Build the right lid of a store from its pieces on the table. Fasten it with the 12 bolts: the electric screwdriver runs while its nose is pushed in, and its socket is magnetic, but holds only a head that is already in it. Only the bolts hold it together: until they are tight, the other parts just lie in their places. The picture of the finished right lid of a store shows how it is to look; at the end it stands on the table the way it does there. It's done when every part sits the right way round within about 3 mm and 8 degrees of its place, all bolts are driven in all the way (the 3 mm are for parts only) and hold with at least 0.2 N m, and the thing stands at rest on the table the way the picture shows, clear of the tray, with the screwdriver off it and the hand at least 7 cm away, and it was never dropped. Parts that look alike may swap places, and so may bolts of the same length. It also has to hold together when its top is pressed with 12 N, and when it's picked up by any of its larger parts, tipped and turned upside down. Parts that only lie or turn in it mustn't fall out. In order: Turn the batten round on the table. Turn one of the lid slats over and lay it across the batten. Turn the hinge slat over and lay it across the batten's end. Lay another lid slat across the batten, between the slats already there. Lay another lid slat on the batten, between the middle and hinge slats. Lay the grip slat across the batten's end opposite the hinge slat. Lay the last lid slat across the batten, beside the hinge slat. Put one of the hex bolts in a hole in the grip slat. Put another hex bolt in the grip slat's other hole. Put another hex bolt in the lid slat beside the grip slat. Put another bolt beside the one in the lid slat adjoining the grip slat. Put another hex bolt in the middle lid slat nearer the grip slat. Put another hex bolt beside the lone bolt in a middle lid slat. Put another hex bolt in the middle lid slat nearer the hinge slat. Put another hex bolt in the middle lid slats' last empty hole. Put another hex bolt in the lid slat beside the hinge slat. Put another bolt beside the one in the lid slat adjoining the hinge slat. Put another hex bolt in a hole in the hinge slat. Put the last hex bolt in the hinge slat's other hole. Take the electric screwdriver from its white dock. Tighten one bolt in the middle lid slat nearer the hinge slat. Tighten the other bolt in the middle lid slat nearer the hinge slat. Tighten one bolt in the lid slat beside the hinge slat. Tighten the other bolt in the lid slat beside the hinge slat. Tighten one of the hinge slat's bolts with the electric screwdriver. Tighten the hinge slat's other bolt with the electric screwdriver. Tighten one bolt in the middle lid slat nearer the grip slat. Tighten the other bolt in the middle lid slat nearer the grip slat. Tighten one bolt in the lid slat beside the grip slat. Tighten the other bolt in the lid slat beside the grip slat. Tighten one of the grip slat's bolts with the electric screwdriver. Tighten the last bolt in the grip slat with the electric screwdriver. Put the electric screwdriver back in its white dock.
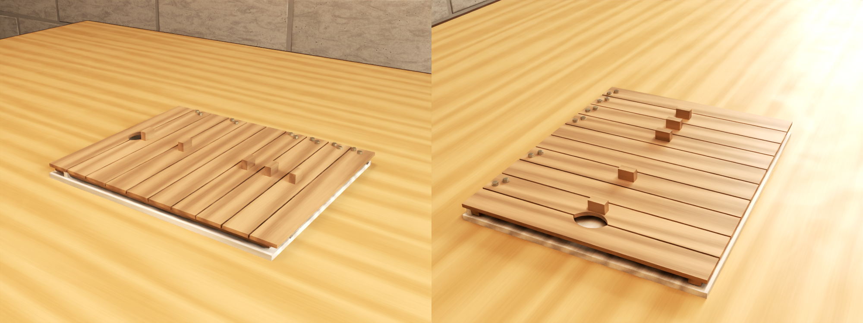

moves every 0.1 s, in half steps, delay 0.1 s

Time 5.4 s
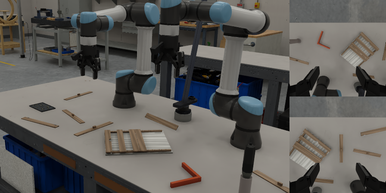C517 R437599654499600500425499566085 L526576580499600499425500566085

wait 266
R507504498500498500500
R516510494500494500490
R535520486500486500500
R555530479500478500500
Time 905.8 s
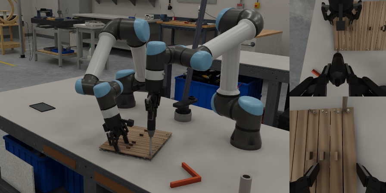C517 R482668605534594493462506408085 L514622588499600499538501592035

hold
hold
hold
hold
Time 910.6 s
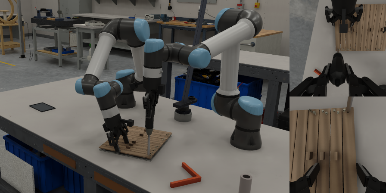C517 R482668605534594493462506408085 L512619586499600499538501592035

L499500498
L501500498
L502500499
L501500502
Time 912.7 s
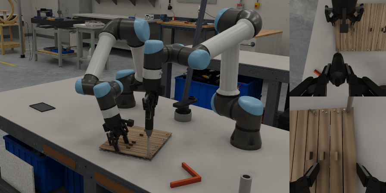C517 R482668605534594493462506408085 L512620586499600499538501592035

hold
hold
L500508500
hold
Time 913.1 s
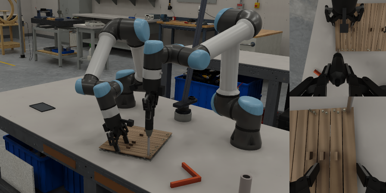C517 R482668605534594493462506408085 L512621586499600500538501592035

hold
hold
L500508500
hold
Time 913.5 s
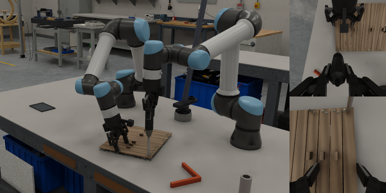C517 R482668605534594493462506408085 L512621586499600500538501592035

L500508500
hold
L502508501
L502510501
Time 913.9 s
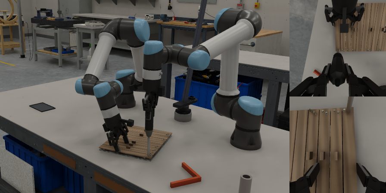C517 R482668605534594493462506408085 L512621586499600500538501592035

hold
hold
hold
L500510500
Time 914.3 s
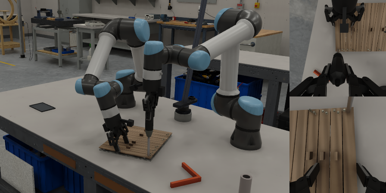C517 R482668605534594493462506408085 L512621586499600499538501592035

hold
hold
hold
hold
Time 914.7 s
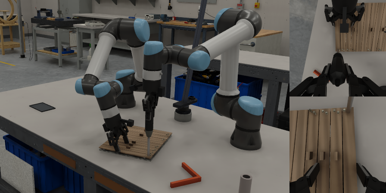C517 R482668605534594493462506408085 L512621586499600500538501592035

L502510501
hold
hold
L500510500
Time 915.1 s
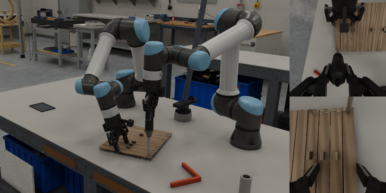C517 R482668605534594492462506408085 L512622586499600499538501592035

hold
hold
hold
hold
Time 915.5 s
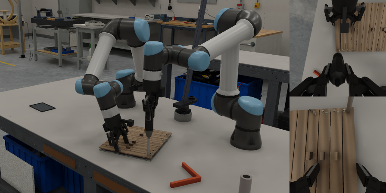C517 R482668605534594492462506408085 L512622586499600500538501592035

L502510501
hold
hold
hold
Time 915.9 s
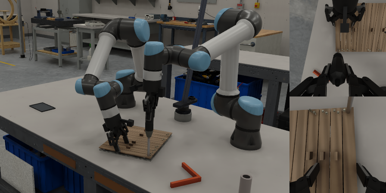C517 R482668605534594492462506408085 L512622586499600500538501593035

hold
hold
hold
hold
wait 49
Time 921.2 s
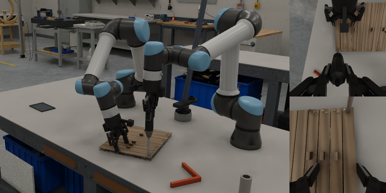C517 R482668605534594492462506408085 L512622586499600499538501592035

hold
hold
hold
hold
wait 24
